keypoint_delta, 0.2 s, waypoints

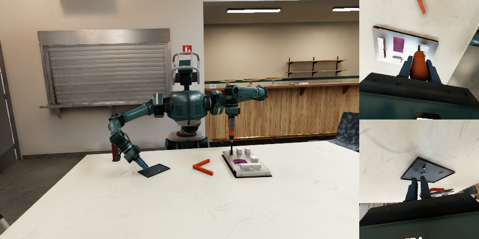R -195 431 1027, 64 77 -2, 3 0 100, 9. L 284 265 1157, 0 100 1, -1 -1 100, 34. Base. Camera 467, -1 18 98, 100 4 0

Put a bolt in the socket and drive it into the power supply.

R500500500500500496500500505 L498499500501501465501501533 B500500500
